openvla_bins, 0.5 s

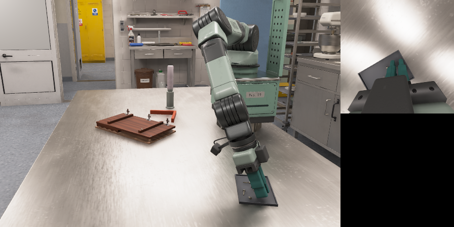R 236 200 774, 37 93 8, -46 26 -85, 11. Camera 443, 0 -96 -29

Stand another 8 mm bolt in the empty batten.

128 128 126 128 196 148 24
